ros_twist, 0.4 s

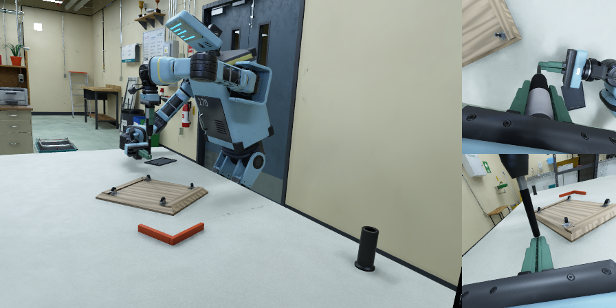R 451 88 80, -17 97 -16, 98 17 0, 2. L 450 97 237, -1 1 -100, -1 -100 -1, 31. Base. Camera 966 1506 419, -55 -81 -20, -83 55 6

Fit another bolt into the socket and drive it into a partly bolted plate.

right_twist: {linear: {x: 0.000, y: 0.000, z: 0.000}, angular: {x: 0.02, y: 0.00, z: 0.00}}
right_gripper: {position: 0.000}
left_twist: {linear: {x: -0.004, y: -0.002, z: -0.017}, angular: {x: 0.00, y: 0.00, z: 0.00}}
left_gripper: {position: 0.000}
cmd_vel: {linear: {x: 0.000, y: 0.000}, angular: {z: 0.000}}
